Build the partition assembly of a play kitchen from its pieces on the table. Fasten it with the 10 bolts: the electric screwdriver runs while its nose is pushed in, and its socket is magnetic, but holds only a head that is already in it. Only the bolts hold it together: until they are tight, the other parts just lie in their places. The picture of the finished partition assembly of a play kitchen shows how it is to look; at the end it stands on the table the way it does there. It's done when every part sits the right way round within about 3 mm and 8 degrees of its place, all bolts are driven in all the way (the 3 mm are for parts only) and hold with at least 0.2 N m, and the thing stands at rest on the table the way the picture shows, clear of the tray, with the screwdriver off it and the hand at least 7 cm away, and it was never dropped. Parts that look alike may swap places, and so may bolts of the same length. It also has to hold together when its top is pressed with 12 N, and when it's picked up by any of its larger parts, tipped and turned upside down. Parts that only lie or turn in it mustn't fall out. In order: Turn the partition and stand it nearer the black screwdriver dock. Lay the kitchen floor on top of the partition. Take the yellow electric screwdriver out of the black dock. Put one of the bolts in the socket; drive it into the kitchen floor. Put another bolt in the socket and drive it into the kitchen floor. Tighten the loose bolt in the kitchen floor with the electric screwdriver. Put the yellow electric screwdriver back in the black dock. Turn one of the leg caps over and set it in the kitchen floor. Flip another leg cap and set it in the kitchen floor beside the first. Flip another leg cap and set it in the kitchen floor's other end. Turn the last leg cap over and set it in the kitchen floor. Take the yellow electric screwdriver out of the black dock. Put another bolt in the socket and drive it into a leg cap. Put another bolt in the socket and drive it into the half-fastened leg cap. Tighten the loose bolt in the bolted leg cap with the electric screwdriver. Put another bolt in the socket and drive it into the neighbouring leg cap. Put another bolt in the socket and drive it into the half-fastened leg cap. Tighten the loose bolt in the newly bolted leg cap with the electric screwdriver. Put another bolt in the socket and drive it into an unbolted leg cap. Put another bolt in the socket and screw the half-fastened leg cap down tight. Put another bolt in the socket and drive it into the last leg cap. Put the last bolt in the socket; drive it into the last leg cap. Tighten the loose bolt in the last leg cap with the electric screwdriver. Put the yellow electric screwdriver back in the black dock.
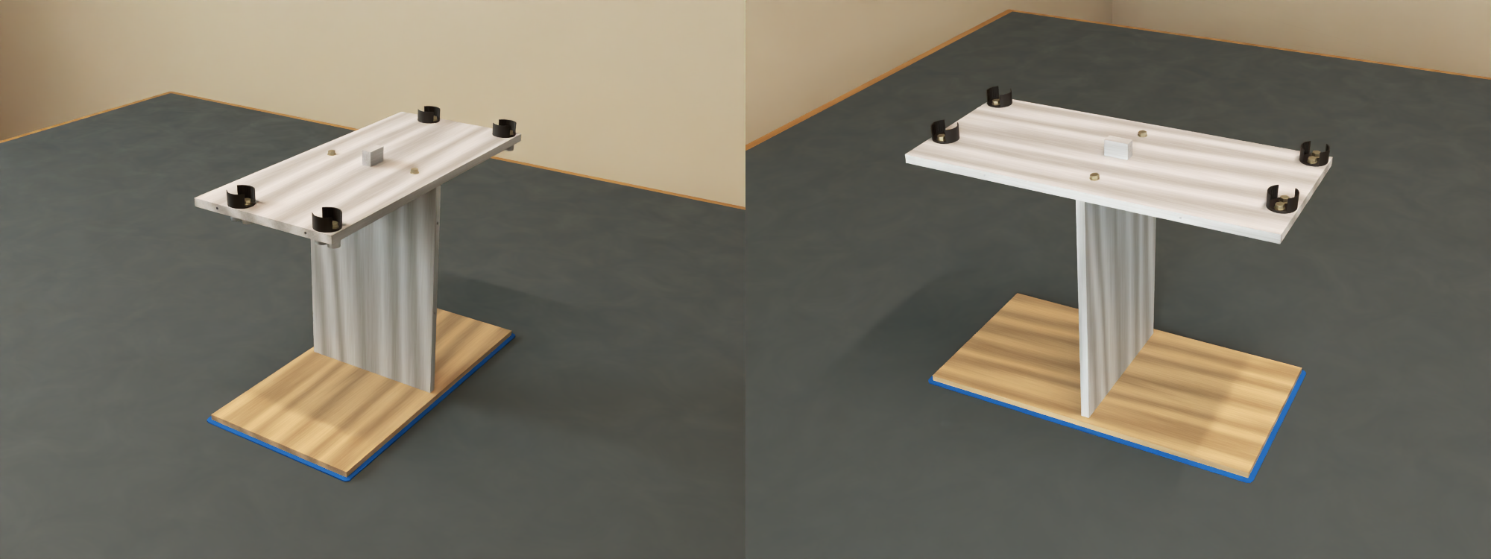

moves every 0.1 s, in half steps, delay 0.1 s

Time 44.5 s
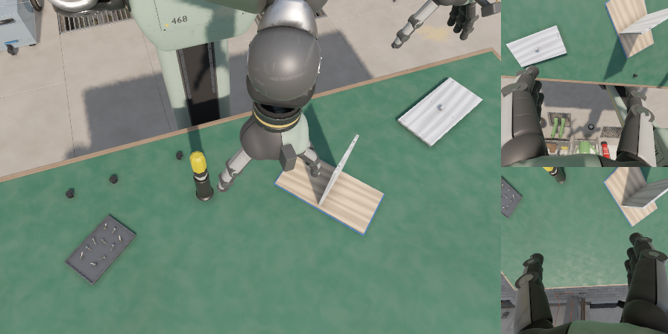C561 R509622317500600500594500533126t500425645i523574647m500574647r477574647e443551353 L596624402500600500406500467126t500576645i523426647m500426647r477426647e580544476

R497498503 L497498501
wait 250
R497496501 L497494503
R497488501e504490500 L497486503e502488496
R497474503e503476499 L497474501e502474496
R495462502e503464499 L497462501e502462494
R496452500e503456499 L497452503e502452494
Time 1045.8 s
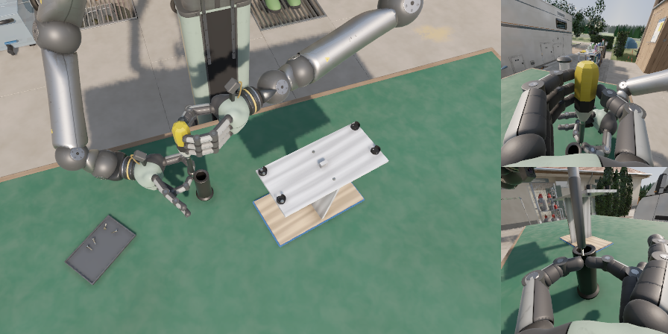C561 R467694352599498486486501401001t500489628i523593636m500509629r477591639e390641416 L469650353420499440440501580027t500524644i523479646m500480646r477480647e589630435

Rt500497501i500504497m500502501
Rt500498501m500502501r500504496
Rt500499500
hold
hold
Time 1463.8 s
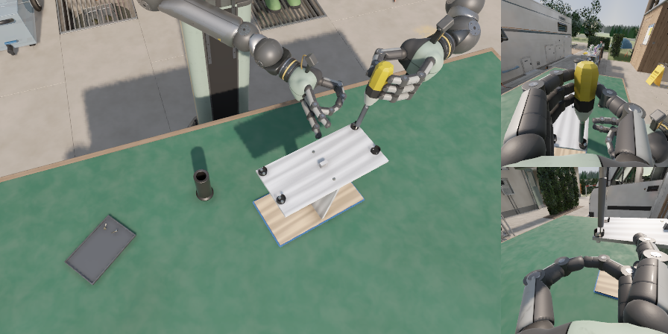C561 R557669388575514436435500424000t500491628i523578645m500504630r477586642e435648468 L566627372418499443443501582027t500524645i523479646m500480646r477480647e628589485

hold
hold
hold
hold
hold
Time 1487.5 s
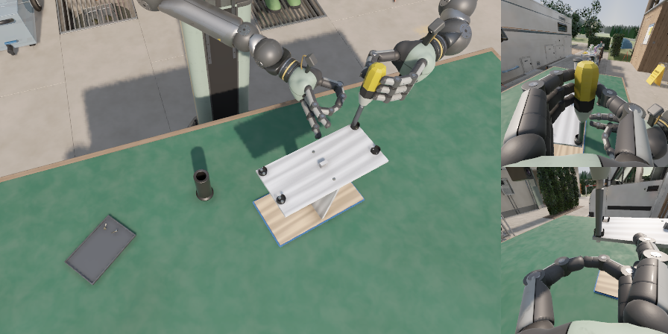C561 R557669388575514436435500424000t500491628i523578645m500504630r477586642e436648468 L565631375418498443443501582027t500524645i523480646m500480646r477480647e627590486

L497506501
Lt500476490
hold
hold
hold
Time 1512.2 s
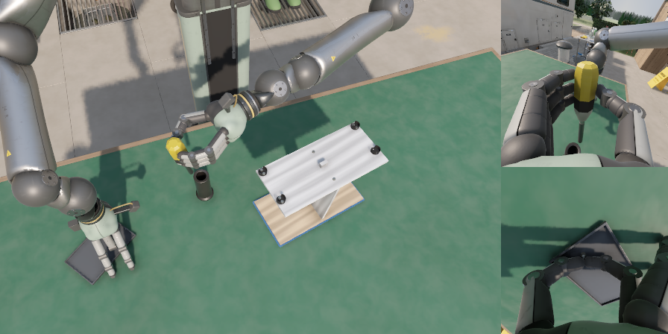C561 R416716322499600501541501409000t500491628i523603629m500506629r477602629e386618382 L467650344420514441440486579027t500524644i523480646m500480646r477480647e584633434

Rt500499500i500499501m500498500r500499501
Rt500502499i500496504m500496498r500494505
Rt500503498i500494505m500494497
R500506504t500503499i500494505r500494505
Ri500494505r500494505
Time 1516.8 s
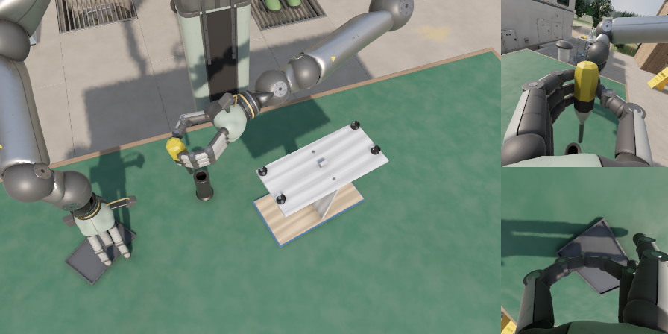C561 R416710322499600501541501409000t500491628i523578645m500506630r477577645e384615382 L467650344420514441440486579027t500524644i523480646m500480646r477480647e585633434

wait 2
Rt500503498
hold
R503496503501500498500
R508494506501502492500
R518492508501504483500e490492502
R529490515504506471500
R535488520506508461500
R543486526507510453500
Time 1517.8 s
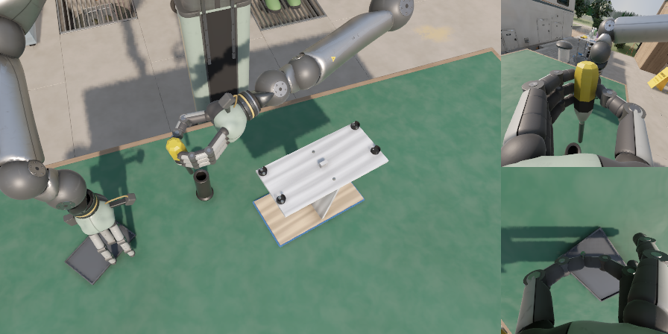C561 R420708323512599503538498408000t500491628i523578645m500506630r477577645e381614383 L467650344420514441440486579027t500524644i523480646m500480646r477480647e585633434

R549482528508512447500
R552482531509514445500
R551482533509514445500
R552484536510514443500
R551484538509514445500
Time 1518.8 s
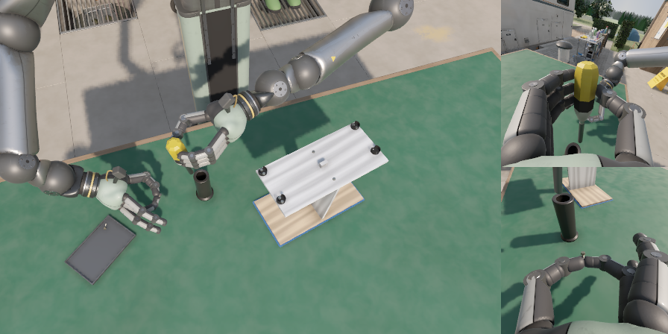C561 R449699342592539500504492400000t500492628i523578645m500505630r477577645e380629405 L467650344420514441440486579027t500524644i523480646m500480646r477480647e585633434

R548482545506518450500
R547484538506516457500
R544486528505514467500
R538492519503508479500
R532494512501504487500
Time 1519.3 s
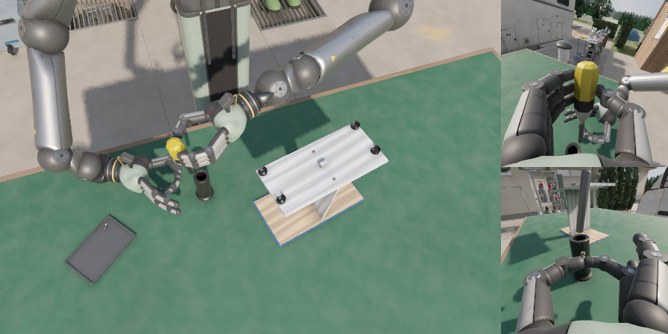C561 R460695351599503487487499401000t500492628i523578645m500505630r477577645e386638414 L467650344420514441440486579027t500524644i523480646m500480646r477480647e585633434

R523494503
R514498504
R505498502
hold
hold
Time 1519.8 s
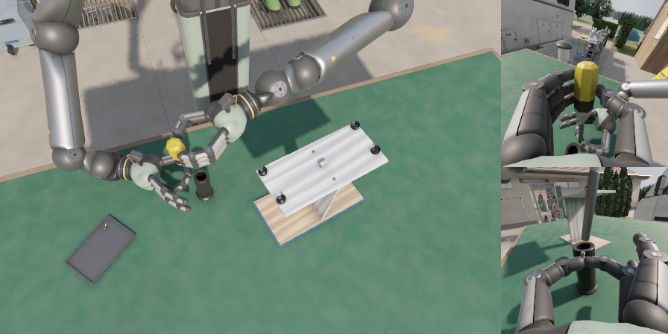C561 R465694352599498486486500401000t500492628i523578645m500505630r477577645e389640415 L467650344420514441440486579027t500524644i523480646m500480646r477480647e584633434

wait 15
R505498502
R510498502
R511496500
R508496501
hold
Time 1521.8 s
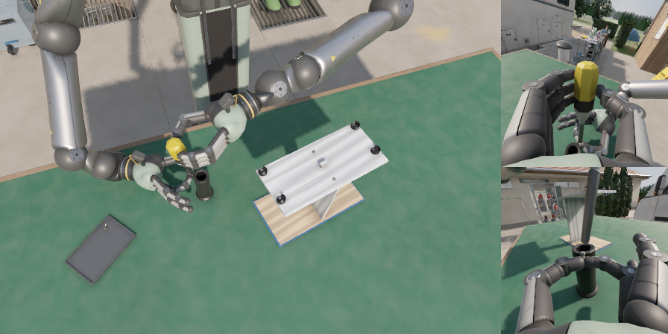C561 R467694351599498486486500401000t500492628i523578645m500505630r477577645e390641416 L467650344420514441440486579027t500524644i523480646m500480646r477480647e585633434

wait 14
Lm500514495
hold
hold
hold
hold
hold
hold
hold
hold
hold
hold
hold
Lt500476491
hold
hold
hold
L500502504
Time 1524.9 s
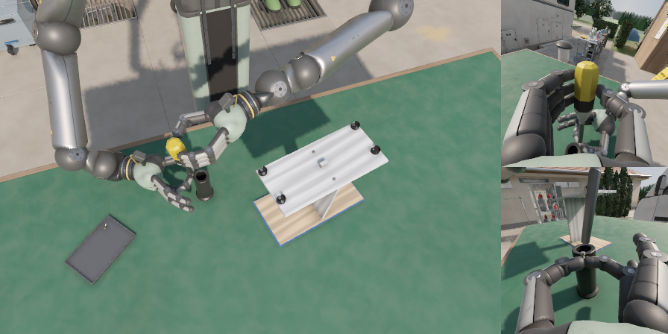C561 R467694352599498486486500401000t500492628i523578645m500505630r477577645e390641416 L467650344420514441440486579027t500524645i523480646m500480646r477480647e585633434

L501510507
L503516508
L502514505
L500510504
L501506503
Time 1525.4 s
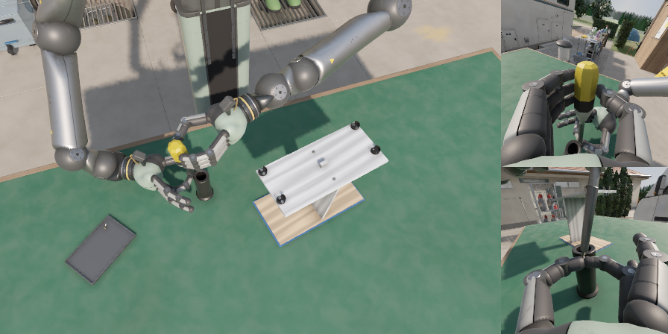C561 R467694352599498486486500401000t500492628i523578645m500505630r477577645e390641416 L467653345420514441440486579027t500524645i523480646m500480646r477480647e584634435

L503502503
R502496501 L502500505t500476490
L501500507
L503500508
L503500508
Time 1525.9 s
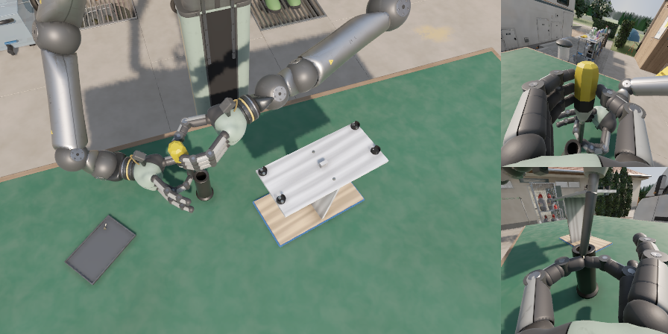C561 R467694351599498486486500401000t500491628i523578645m500505630r477577645e390641416 L467654345420514441440486579027t500524645i523480646m500480646r477480647e584634436

Rt500503499 L500500509
L503500514496500500500
L505500524484500502500
L507500534477500503500
L508502536474500504500
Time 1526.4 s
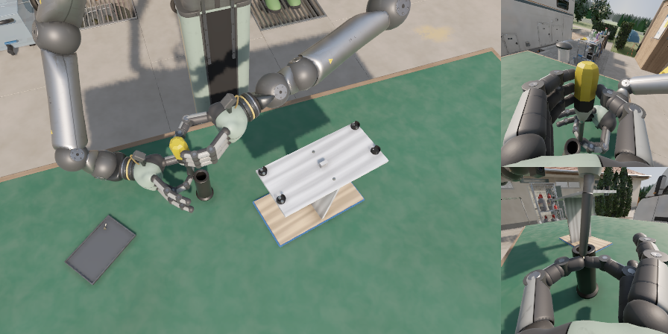C561 R467694351599498486486500401000t500491628i523578645m500505630r477577645e390641416 L468654348420510441440490579027t500524645i523480646m500480646r477480647e584635438

L510506528479500504500
L507510514488500501500
L505510504
hold
L503508503
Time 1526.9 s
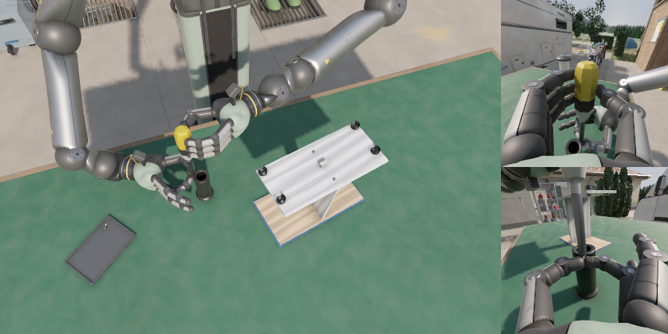C561 R467694352599498486486500401000t500491628i523578645m500505630r477577645e390641416 L469654353420499440440501580027t500524645i523480646m500480646r477480647e585638444

hold
L501504503
L499500502
Rt500504497i500501500m500495498r500501500 L499498502
L501498503m500513496
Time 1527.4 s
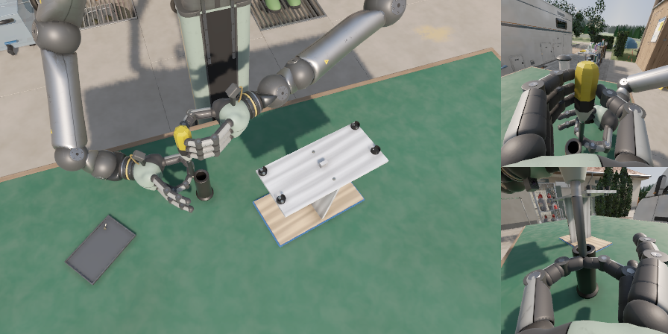C561 R467694352599498486486500401000t500491629i523578645m500504628r477577645e390641416 L469654353420499440440501580027t500524645i523480646m500480646r477480647e584638444

hold
Ri500499500r500499500
Rt500505497
hold
Rm500495498
Ri500501500r500501500
Rt500503498i500507497m500498499r500507497
Rt500499499i500517491m500504501r500517491
Rt500496500i500518488m500507502r500518488
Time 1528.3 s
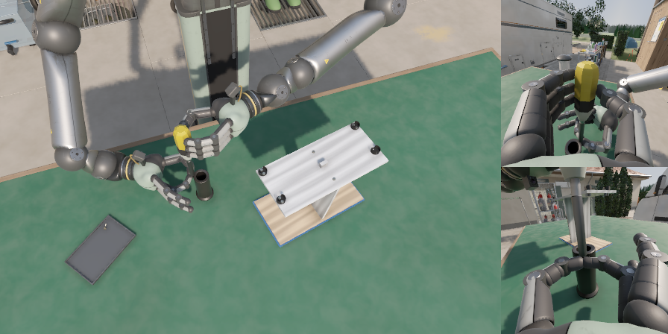C561 R467694352599498485485500401000t500491629i523581644m500504628r477581644e390641416 L469654353420499440440501580027t500524645i523480646m500480646r477480647e585638444

Ri500517488m500508502r500517488
Rm500507503r500511491
Ri500507494m500503501r500507495
Rt500498501r500504497
L501498503e503496493
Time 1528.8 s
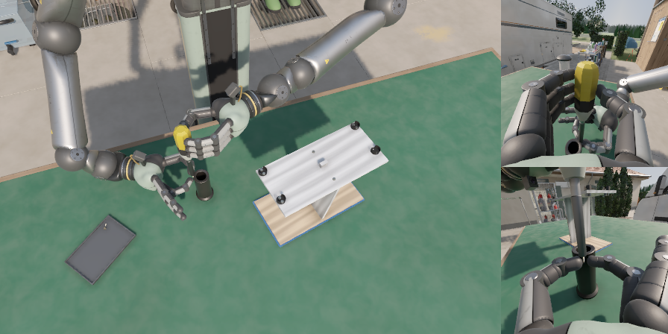C561 R467694351599498486486500401006t500488628i523601631m500512631r477601630e390641416 L469654353420499440440501580027t500524645i523480646m500480646r477480647e585638444

Rt500499500 L498494504
L498490504
L499482502
L502476501
L501474503
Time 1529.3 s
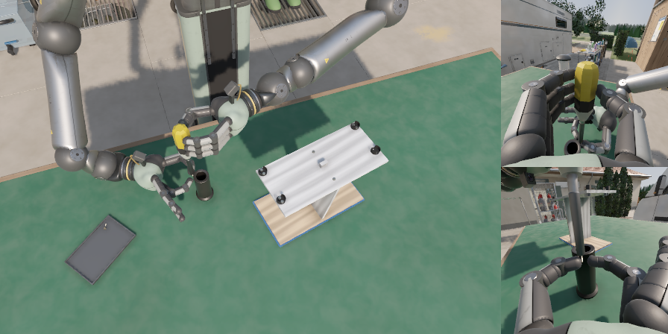C561 R467694351599498486486500401008t500486629i523602629m500512631r477603629e390641416 L468653353420500440440501580027t500524645i523480646m500480646r477480647e585637443

L501472503
L501482503
hold
hold
hold
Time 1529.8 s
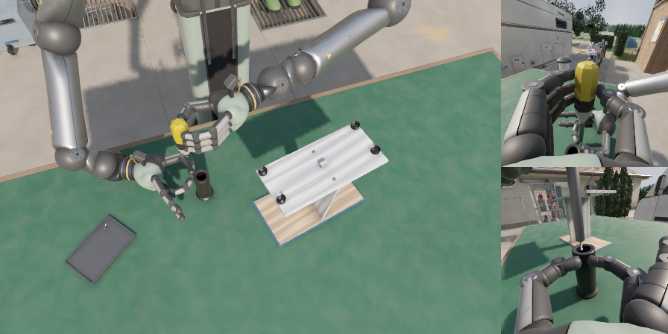C561 R467694351599498486486500401008t500486629i523602629m500512631r477603629e390641416 L468648353420500440440501580027t500524645i523480646m500480646r477480647e586637442

hold
hold
hold
hold
Li500513496
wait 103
R498498504t500503500m500497500 L507494503
R491498505t500505500m500495500 L515490505
R490492507 L529482504502502501500
R494482508498500504500t500504500m500495500 L547474503504504502500
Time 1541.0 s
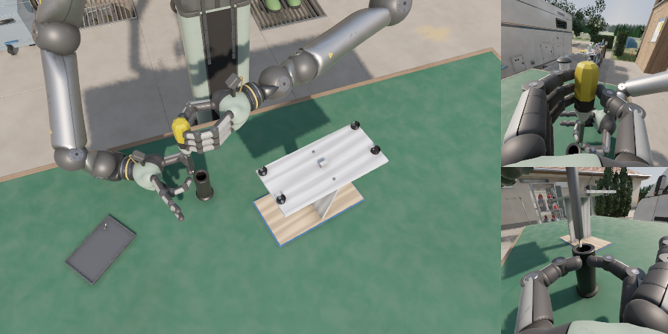C561 R466694352599498485485500401002t500489629i523602629m500509631r477603629e389640416 L470647354420500440440501580027t500524645i523480646m500480646r477480647e589635443

R509468510499502508500t500504500m500496500 L562468503504504502500t500475490e551464507
R527454512498504510500t500499500m500499500 L572464505504506502500
R546444514496504514500t500502499i500499501m500496498r500499501 L578460506502506501500
R562438514496506518500t500504497i500497503m500492495r500496504 L581458505504506502500
R575436513498508519500t500505497i500495504m500491495r500492507e515512561 L579458504504506502500
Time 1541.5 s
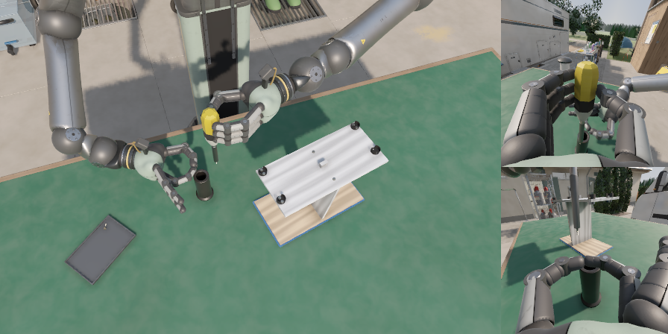C561 R471685354599505484484497401000t500491629i523602629m500506631r477603629e388642429 L486640354417501444444498583027t500524645i523480646m500480646r477480647e601627447

R579438513498508519500t500505497i500494505m500492495 L580460502504506502500
R583440515496510520500i500494505r500493505 L580462502504506502500e547448523
R585444515496510518500i500494505r500493505 L580462502502506501500
R587448516498508519500i500493505r500494504 L580464502502504501500
R588452514500508520500i500493504r500493504 L582466501502504501500
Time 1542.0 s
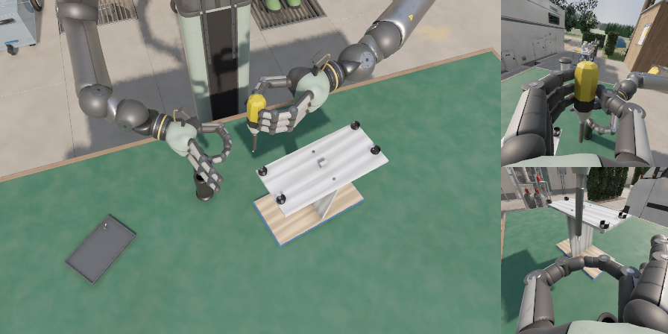C561 R495668357594525475476491403000t500492628i523594636m500505630r477592638e397646442 L511628354414502449449494585027t500524645i523480646m500480646r477480647e617611455

R589456515501508518500i500493504r500494504 L582468501500504500500
R589460515502508516500i500493504r500494504 L581472498498504499500
R590464518502508516500i500493504r500494503 L580478496498504499500e523462517
R594470519504506515500i500493504r500498501 L580484496497502497500
R596476520507506514500i500494503r500499500 L582486497495502496500
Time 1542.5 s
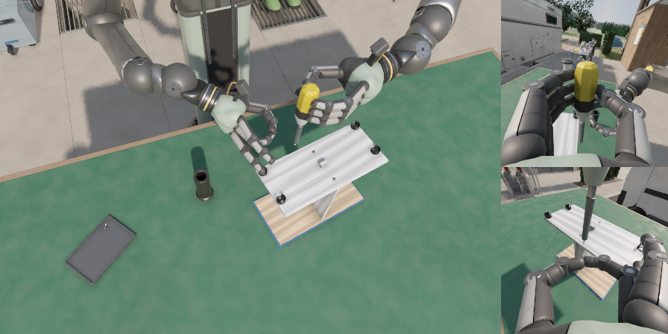C561 R521657361586540469471489405000t500492628i523583642m500505630r477583643e414653437 L533622354413502452451494587027t500524645i523480646m500480646r477480647e624600462

R598482521509504515500i500495502r500498501 L584488497495502498500
R597488523510504513500e600506487 L583492499496498500500
R595488522510504511500r500497501 L584492502496496500500
R591490522512504512500 L581496509496496500500
R589492521512506512500r500498500 L577500514496494500500
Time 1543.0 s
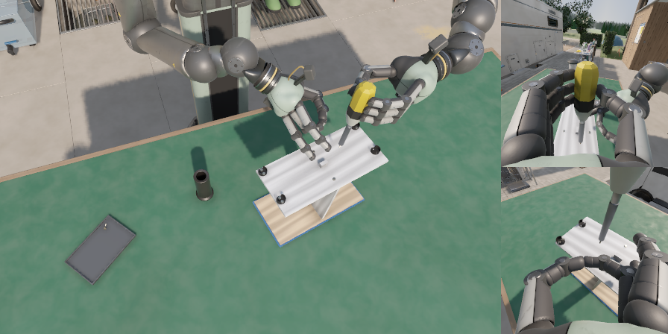C561 R548654366579553470468494405000t500492628i523577645m500505630r477580644e440654433 L558620353413502450450498587027t500524645i523480646m500480646r477480647e626595468

R580498517511504509500r500498501 L569506517496490500500
R563506515508502506500 L556510518496490500500
R544512508505502504500 L537514516497492501500
R524514504 L520514513
R508514501502502501500 L508514508500498500500
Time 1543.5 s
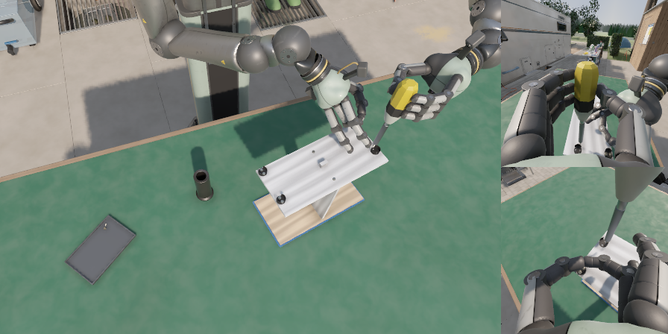C561 R566655370574561473466499406000t500492628i523577645m500505630r477578645e450653427 L573623357417499444444501583027t500524645i523480646m500480646r477480647e627594475

R500510500 L500510504500498500500
R500504500 L497504503
hold
hold
hold
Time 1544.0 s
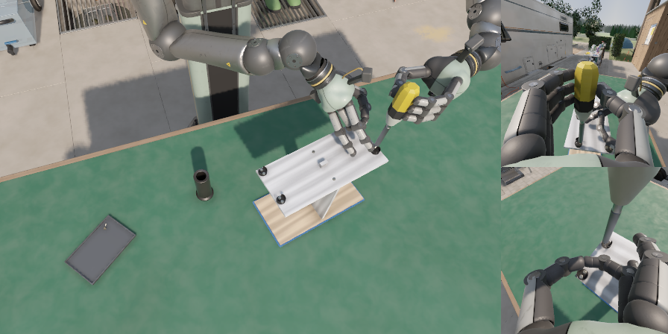C561 R567658370574562473465500406000t500492628i523577645m500505630r477578645e451652426 L575625358418499443443501582027t500524645i523480646m500480646r477480647e627594476

R497498503
hold
hold
hold
hold
hold
hold
hold
Lm500512496
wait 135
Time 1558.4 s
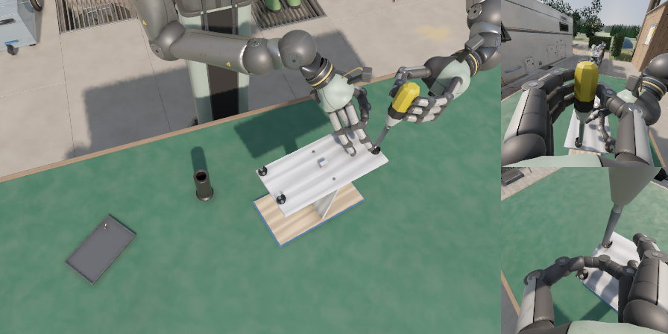C561 R567658370574561472465500406000t500492628i523577645m500505630r477578645e450653426 L575625358418499443443501582027t500524645i523480646m500480646r477480647e627594476

hold
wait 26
L495496502
L493494501
L493496501
L495498502
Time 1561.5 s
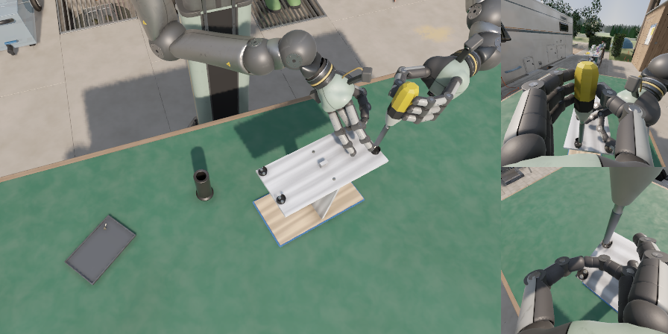C561 R567658370574561472465500406000t500492628i523577645m500505630r477578645e450653426 L574625358418499443443501582027t500524645i523480646m500480646r477480647e627594476

L495500502
L497502501
L497504501
L497504503
hold
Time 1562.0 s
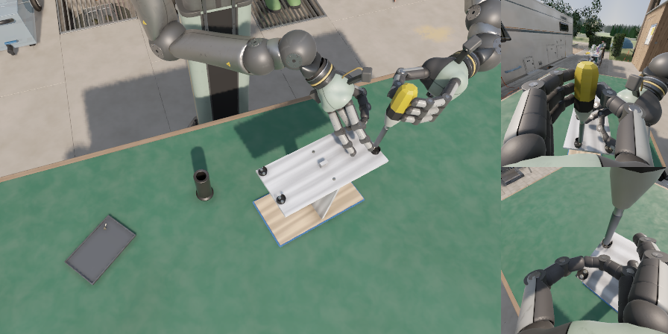C561 R567658370574561472465500406000t500492628i523577645m500505630r477578645e450652426 L574626358418499443443500582027t500524645i523480646m500480646r477480647e627595476

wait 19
Lm500512497
hold
hold
Lm500512496
L497496501
L497490501
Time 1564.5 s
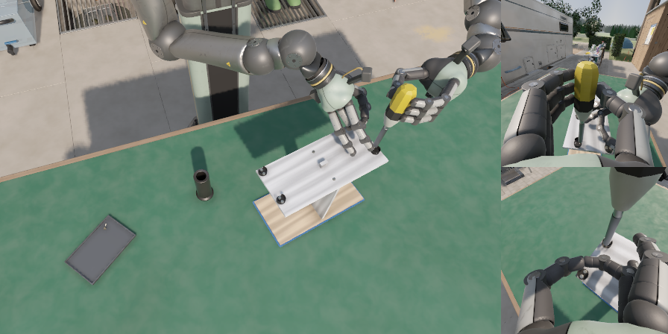C561 R567658370574561472465500406000t500492628i523577645m500505630r477578645e450652426 L574626358418499443443501582027t500524645i523480646m500480647r477480647e627595476

hold
hold
L497496501
L497498501
R497498501 L497502501
L497504501
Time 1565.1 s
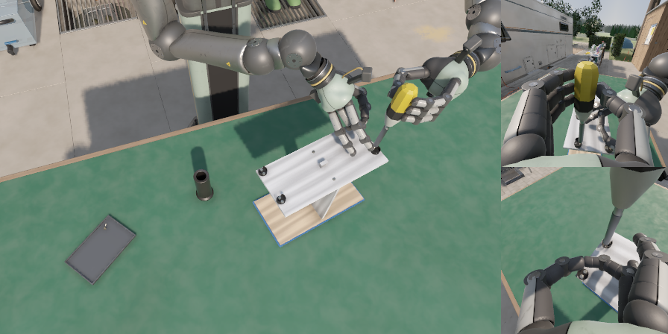C561 R567658370574561472465500406000t500492628i523577645m500505630r477578645e450653426 L574626358418499443443501582027t500524645i523479646m500480647r477480647e627595476

hold
hold
Li500514495
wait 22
L497494501
L497490501
hold
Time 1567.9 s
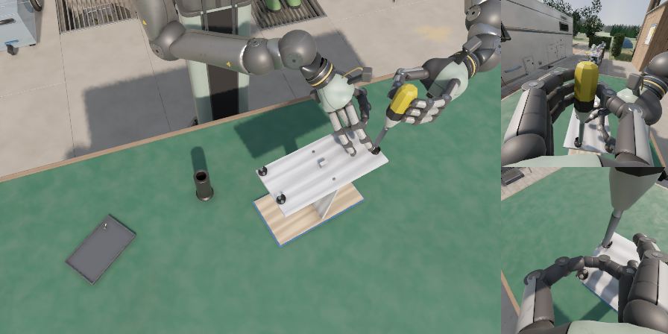C561 R567658370574562472465500406000t500492628i523577645m500505630r477578645e451653426 L574626358418499443443500582027t500524645i523480646m500480647r477480647e627595476

hold
L495498502
L495500502e501496494
L497502501
L498500499
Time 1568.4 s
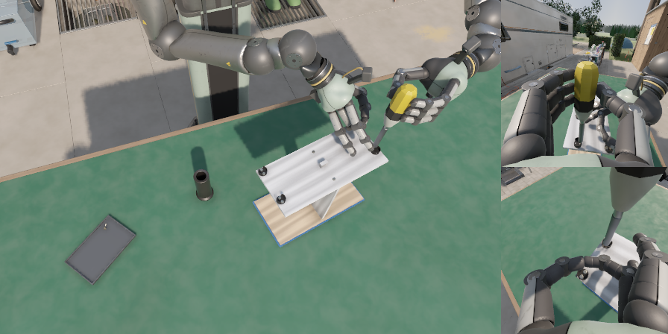C561 R567658370574561472465500406000t500492628i523577645m500505630r477578645e450652426 L574626358418499443443501582027t500524645i523480646m500480647r477480647e627594475

L497500501
hold
hold
hold
hold
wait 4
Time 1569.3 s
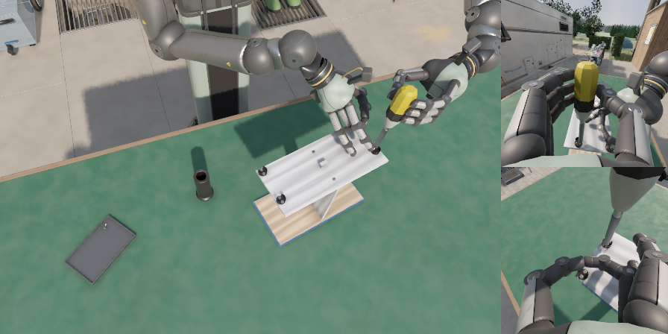C561 R567658370574561472465500406000t500492628i523577645m500505630r477578645e450652426 L574627358418499443443501582027t500524645i523480646m500480647r477480647e627594475

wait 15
L497498503
L496498505
L496498505m500513496
L497500503i500513496
L497502503
L497502501
L497502501
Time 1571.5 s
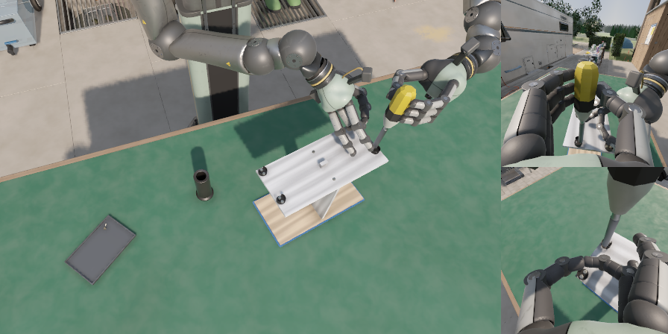C561 R567658370574561472465500406000t500492628i523577645m500505630r477578645e450652426 L574628358418499443443500582027t500524645i523479646m500480647r477480647e627595475

L497502501
hold
hold
hold
hold
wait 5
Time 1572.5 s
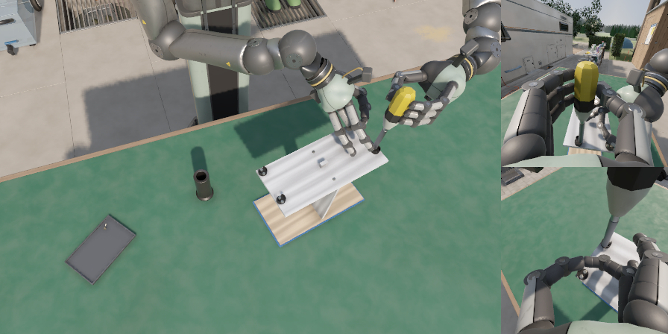C561 R567658370574561472465500406000t500492628i523577645m500505630r477578645e450652426 L574628358418499443443501582027t500524645i523479646m500480647r477480647e627595475

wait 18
Lm500513495
hold
L497500501
L497504503
L497510503
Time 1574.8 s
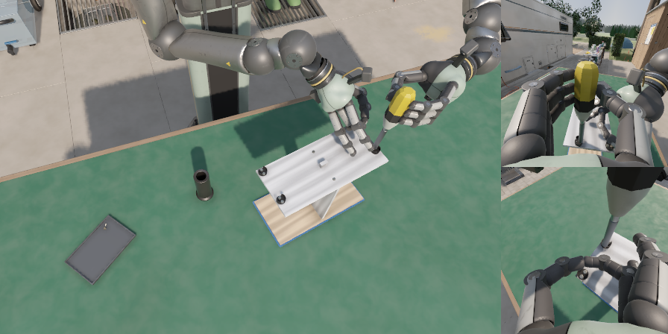C561 R567658370574561472465500406000t500492628i523577645m500505630r477578645e450652426 L574628358418499443443501582027t500524645i523479646m500480646r477480647e627595475

L497510501
L497508501
hold
hold
hold
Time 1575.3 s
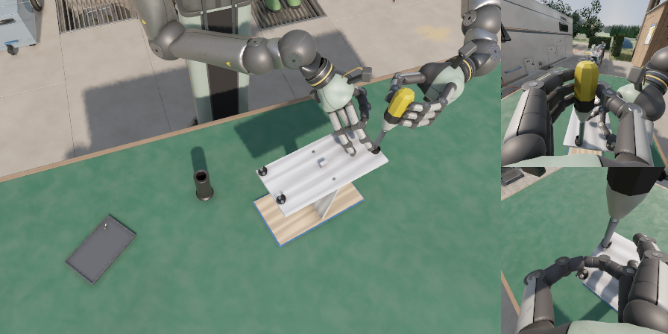C561 R567658370574561472465500406000t500492628i523577645m500505630r477578645e450652426 L574629358418499443443501582027t500524645i523479646m500480646r477480647e626596474

hold
hold
hold
hold
hold
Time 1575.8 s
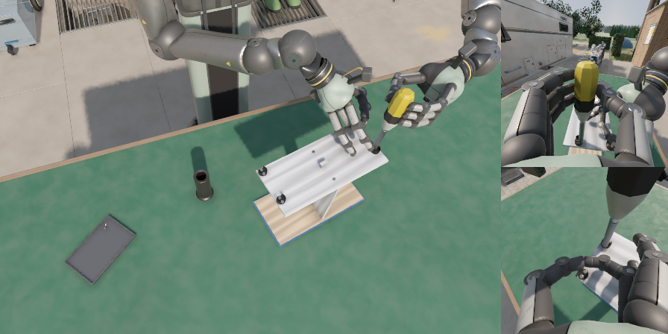C561 R567658370574561472465500406000t500492628i523577645m500505630r477578645e450652426 L574629358418499443443501582027t500524645i523479646m500480646r477480647e626596474

hold
hold
hold
hold
hold
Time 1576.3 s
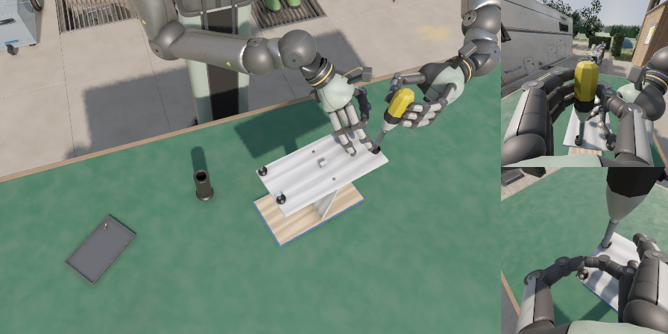C561 R567658370574561472465500406000t500492628i523577645m500505630r477578645e450652426 L574629358418499443443501582027t500524645i523479646m500480646r477480647e626596474

hold
hold
hold
hold
hold
